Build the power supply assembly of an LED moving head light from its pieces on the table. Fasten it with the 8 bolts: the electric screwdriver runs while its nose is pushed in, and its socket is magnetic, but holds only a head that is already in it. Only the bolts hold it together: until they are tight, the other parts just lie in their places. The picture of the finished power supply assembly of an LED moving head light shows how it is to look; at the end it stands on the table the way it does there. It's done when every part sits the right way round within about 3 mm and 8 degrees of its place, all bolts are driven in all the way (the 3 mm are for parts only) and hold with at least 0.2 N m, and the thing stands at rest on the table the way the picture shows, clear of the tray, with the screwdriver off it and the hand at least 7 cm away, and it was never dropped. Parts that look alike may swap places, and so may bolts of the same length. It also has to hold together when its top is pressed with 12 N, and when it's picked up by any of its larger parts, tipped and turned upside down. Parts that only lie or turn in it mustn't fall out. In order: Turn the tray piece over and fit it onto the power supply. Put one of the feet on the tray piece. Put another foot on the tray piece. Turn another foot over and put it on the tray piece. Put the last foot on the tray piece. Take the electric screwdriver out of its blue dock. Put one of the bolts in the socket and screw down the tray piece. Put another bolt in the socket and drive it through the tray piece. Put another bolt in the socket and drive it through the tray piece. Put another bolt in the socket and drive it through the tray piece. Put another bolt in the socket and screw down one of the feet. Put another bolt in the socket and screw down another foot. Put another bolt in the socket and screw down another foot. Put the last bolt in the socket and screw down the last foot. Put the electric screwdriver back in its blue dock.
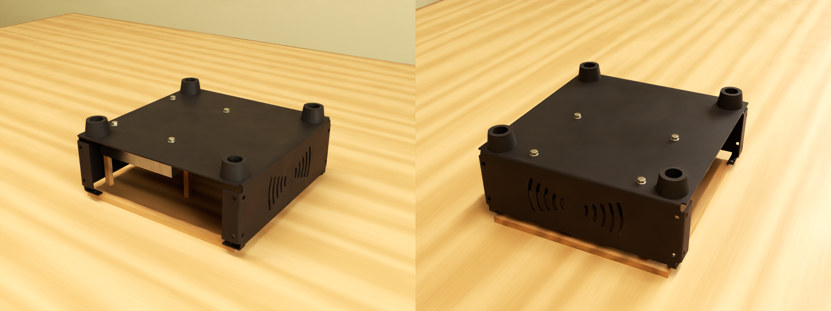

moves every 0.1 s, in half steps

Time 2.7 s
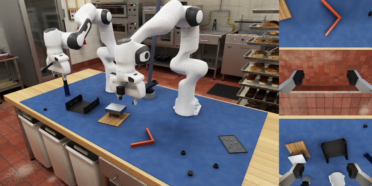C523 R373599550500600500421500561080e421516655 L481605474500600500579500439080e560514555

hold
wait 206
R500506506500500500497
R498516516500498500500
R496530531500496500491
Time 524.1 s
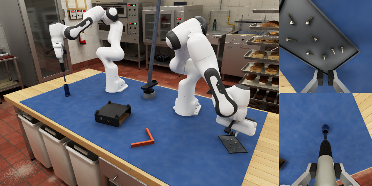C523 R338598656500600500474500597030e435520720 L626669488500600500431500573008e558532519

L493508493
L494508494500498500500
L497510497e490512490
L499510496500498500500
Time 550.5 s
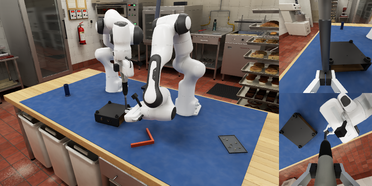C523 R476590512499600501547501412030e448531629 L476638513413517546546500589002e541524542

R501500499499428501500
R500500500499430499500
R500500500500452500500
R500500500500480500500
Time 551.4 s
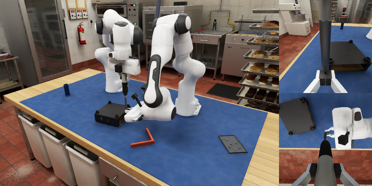C523 R476590512500600501579501439030e447531629 L476638513413517546547500589001e541524542

hold
hold
hold
hold
L500500500
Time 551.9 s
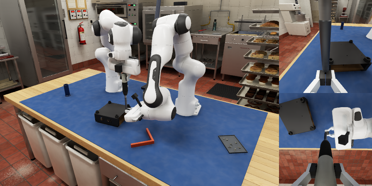C523 R476590512500600501579501439030e442531627 L476638513413517546547500589001e541524542

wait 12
L500500500500500500514
L500500500500500500512
hold
hold
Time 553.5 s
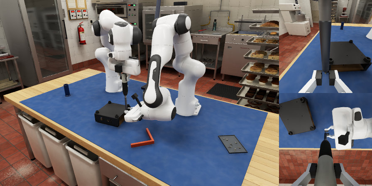C523 R476590512500600501579501439030e442532627 L476638513413517546547500589013e541524542

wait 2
R500496500
R499486501
R497474506 L501500499
R488478528 L514500492
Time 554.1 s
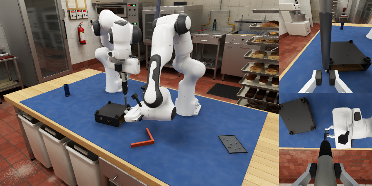C523 R476588513500600501579501439030e442531628 L476638513413517546547500588013e541524542

R475494555 L530500482
R463510577 L549504473493500501500e506502492
R457516588500500500500 L560506470486502502500
R457518594 L569508473470506504500
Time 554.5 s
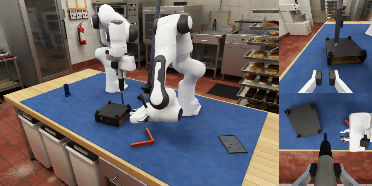C523 R469589527500600500580500439030e439520643 L485639508413519545547505588013e543524540

R460520594 L571508476457510505500
R461520592501502501500 L568510479448514506500
R460518591 L566512479445516506500
R458516592 L566512482446518504500
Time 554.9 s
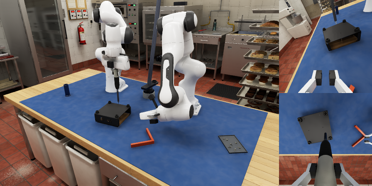C523 R460594547500600499579500439030e438513662 L500641504416531544553537576013e549521541

R458518592 L567510480448518506500
R457518591 L568512482449520504500
R457520588 L568512482448522503503
R463524577 L566510482448524503500
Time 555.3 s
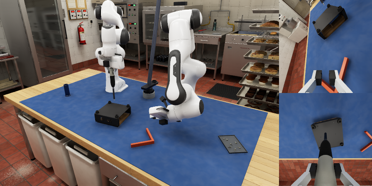C523 R451598566500600499579500439030e439510680 L514644500421545541561564548013e555519542

R473530562 L567510480450526503500
R484532538 L568512479452528502500
R492530518 L570512480452528502495
R497516506 L570512483452530502500
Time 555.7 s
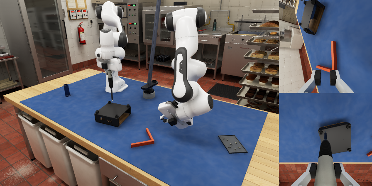C523 R447605575500600500579500439030e440511687 L529646496427557538564576508016e561517543

R499504501 L568512482453532500500
L568512482456534500500
L567512483458536499500
L567514483458536499500
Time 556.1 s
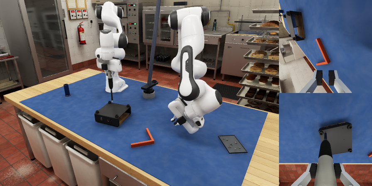C523 R447606575500600500579500439030e440511687 L544649493436569534560573467011e566516544

L568512482458538499500
L570512483459538498500
L570510483462540498503
L568510482463542496500e501500499
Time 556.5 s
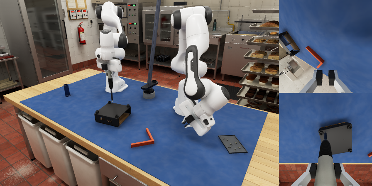C523 R447606575500600500579500439030e440511687 L558651489445579528545556431011e569515544

L568510479465542495500
L568512482466544494496
L570512483466544494500
L567512483469546494500
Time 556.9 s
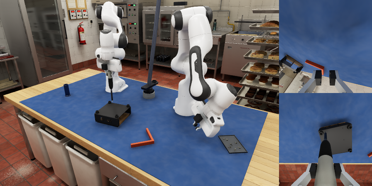C523 R447606575500600500579500439030e440511687 L573653485456587522520534408014e570516543

L567512483470546492505
L567512483472546491514
L568512482472548491500
L568512479473548489500
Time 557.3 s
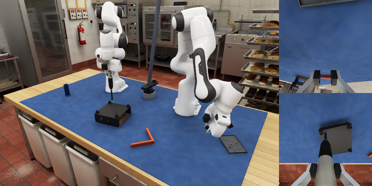C523 R447606575500600500579500439030e440511687 L588656482468593516487513402024e570517540

L568510479476548490486
L568510479478550488500
L570510480479550487500
L570510480482550487500e492516472
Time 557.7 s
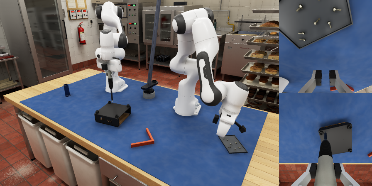C523 R447606575500600500579500439030e440511687 L602658477481598510452499412009e569519535

L570510480483550485500
L568512482485552484500
L567512486486550483500
L554518487489542486500
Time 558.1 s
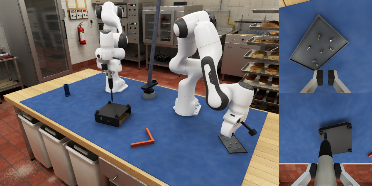C523 R447606575500600500579500439030e440511687 L617660474494600503422498437009e570522529

L541526488492532488500e522518468
L524532493496518493500
L510530499e525514477
L499520499
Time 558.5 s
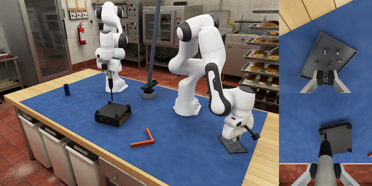C523 R447606575500600500579500439030e440511687 L623666472500600501413500451009e574526523

hold
L499500499
hold
hold
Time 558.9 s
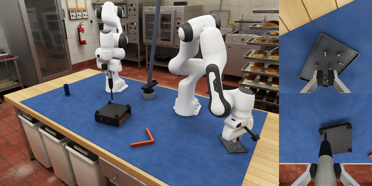C523 R447606575500600500579500439030e440511687 L623667472500600500413500450009e575526523

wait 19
R500502500
R501508499
R501512499
R501514499
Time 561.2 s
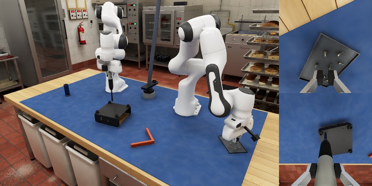C523 R447608575500600500579500439030e439510686 L623667472500600500413500450009e575526523

R500512500
R500512500
R500508500
R500508500
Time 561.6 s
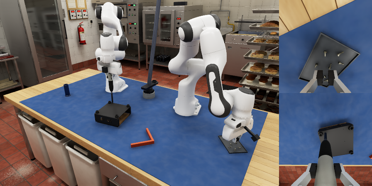C523 R447611575500600500579500439030e439510684 L623667472500600500413500450009e575526523

R500504500
R499502499
R500500500
R503502500
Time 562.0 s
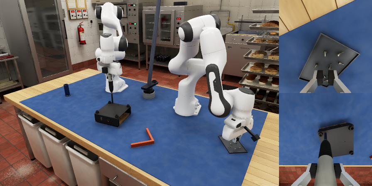C523 R447611575500600500579500439030e439510683 L623667472500600500413500450009e575526523

R503502503
R501502504
R498502504
R496502501
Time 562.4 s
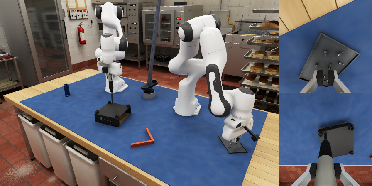C523 R447611576499600499579500439030e439510684 L623667472500600500413500450009e575526523

R496500498
R497500494
R502500496
R504500499
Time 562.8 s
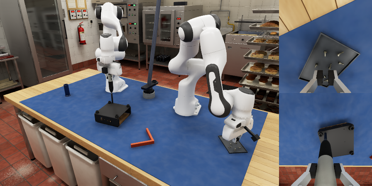C523 R447611575500600501579501439030e439510683 L623667472500600500413500450009e575526523

R506500503
R501500504
hold
R496500501
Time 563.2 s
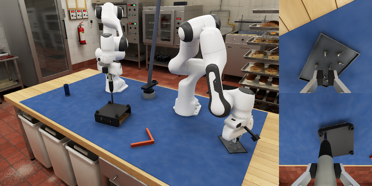C523 R447611576499600499579500439030e439510684 L623667472500600500413500450009e575526523

hold
R499500499
R501500499
hold
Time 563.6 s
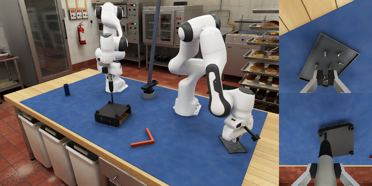C523 R447611575500600500579500439030e439510684 L623667472500600500413500450009e575526523

hold
hold
Re484500498
hold
hold
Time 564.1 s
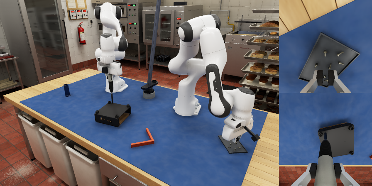C523 R447611575499600500579500439030e437510684 L623667472500600500413500450009e575526523

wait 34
R500504500
R500506500
R500508503
R500508503
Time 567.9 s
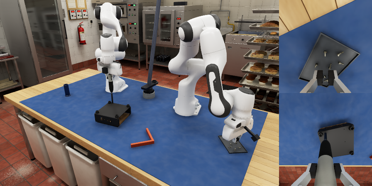C523 R447612575500600500579500439030e437510683 L623667472500600500413500450009e575526523

R500508503
R500508503
hold
hold
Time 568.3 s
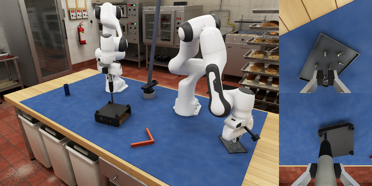C523 R447612576500600499579500439030e437510684 L623667472500600500413500450009e575526523

hold
hold
hold
R500508503
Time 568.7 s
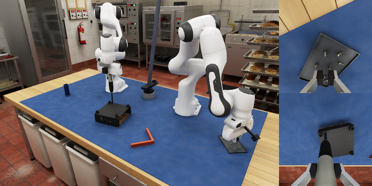C523 R447612576500600499579500439030e437510684 L623667472500600500413500450009e575526523

hold
R500508503
R499508501
R499510501
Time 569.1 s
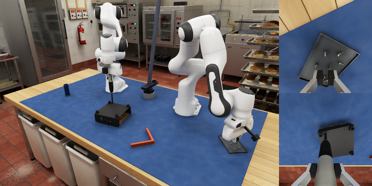C523 R447612576500600499579500439030e437510684 L623667472500600500413500450009e575526523

hold
hold
hold
hold
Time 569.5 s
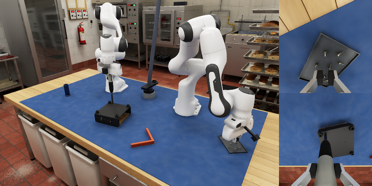C523 R447613576500600499579500439030e437510683 L623667472500600500413500450009e575526523

R500510503
hold
hold
hold
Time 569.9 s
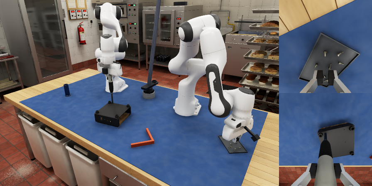C523 R447613576500600499579500439030e437510683 L623667472500600500413500450009e575526523

hold
R500510503
hold
hold
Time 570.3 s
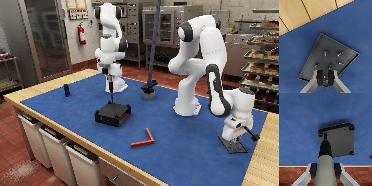C523 R447613576500600499579500439030e437510683 L623667472500600500413500450009e575526523

hold
hold
hold
R499510501
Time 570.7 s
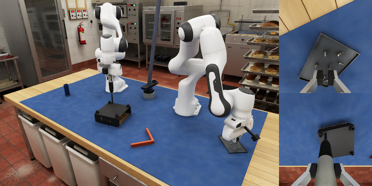C523 R447613576500600499579500439030e437510683 L623667472500600500413500450009e575526523

hold
hold
hold
L501504499
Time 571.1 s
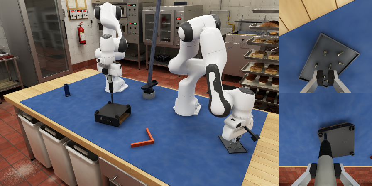C523 R447613576500600499579500439030e437510683 L623667472500600500413500450009e575526523

L506512492500498500500e513508490
R500510503 L509520486500496500500
L509526483500496500500e525518479
L506526486499496501500
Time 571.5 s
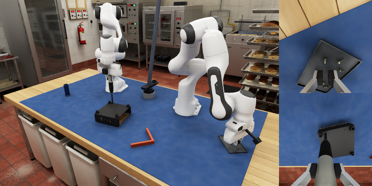C523 R447613576500600499579500439030e437510683 L624670470500600501414501448009e578529519

L506520494e526510489
L501512499
L501508501e516502499
L499506501
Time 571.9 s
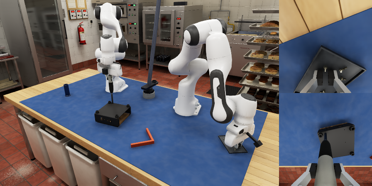C523 R447614576500600499579500439030e437510683 L625674469500600500415500447009e582531517

L501504501e513500502
R500510503 L500502500
L501502501e513500502
L500504500
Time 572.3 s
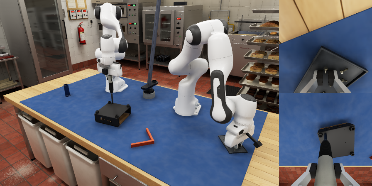C523 R447614576500600499579500439030e437510683 L625674469500600500415500447009e584531518

hold
L499500499500500500491
hold
hold
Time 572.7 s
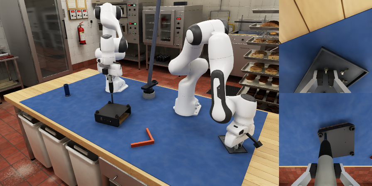C523 R447614576500600499579500439030e437510683 L625675469500600500415500447007e584531518

hold
hold
hold
hold
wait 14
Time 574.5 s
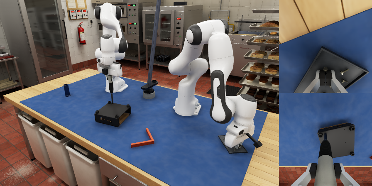C523 R447614576500600499579500439030e437510683 L625675469500600500415500447002e584531518

hold
hold
hold
hold
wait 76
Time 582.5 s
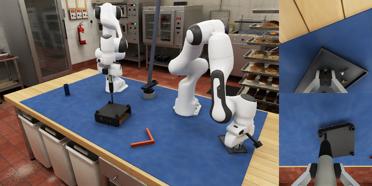C523 R447614576500600499579500439030e437510683 L625675469500600500415500447002e584531518

L499490501e507490510
L494478503501496501500e508480523
L479472507503482506500
L457476513507468510500
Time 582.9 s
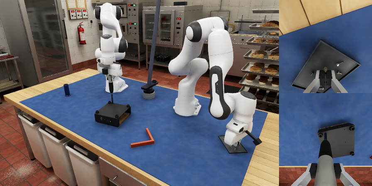C523 R447614576500600499579500439030e437510683 L622670470497600501420498439002e585528521

L439482520511456514500
L429486521515450516500
L427488522517448515500
L425486519518450513500
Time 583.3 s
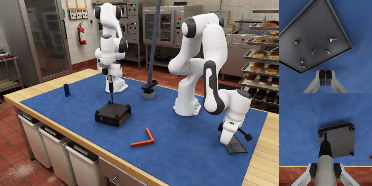C523 R447614576500600499579500439030e437510683 L607667474485599508448499414002e580524526

L423484521519450515500
L423482521521450513500
L423482521522450512500
L424482522525450512500
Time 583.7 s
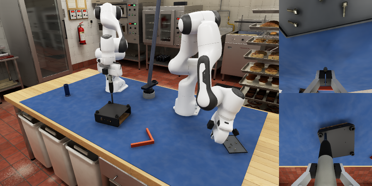C523 R447614576500600499579500439030e437510683 L591664479472595515483510402002e577520532

R500498503 L426484524527450511500
R499482501 L424482522527452511500
R499466499 L424484522528452509500
R500452494 L427482520531454509500
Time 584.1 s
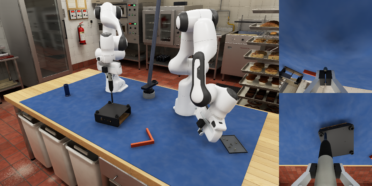C523 R447609576500600500579500439030e437510685 L575660484459589521518530406002e575518536

R508450479 L427484520534454506500
R512460466 L427484520534456506500
R514472456 L426484521535456505500
R515474452 L426482521538458505500
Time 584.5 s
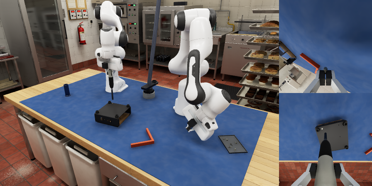C523 R449601568499600500579501439030e437510682 L559657488448581527545553428002e573517539

R517480451 L426480521540460504500
R518482450 L427480522540460504500
R520482451 L427482522541460502500
R521478450 L429484521541462502500
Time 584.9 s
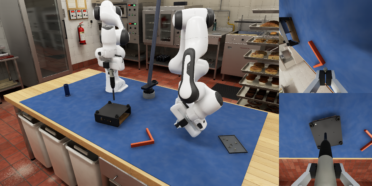C523 R453598558499600500579501439030e437511673 L544653492438571533561570464002e571517540

R518478450497500500500 L427486522542464501500
R515480449 L427486522544466500500
R515480449 L424486522547468500500
R518482450 L426484521547468500500
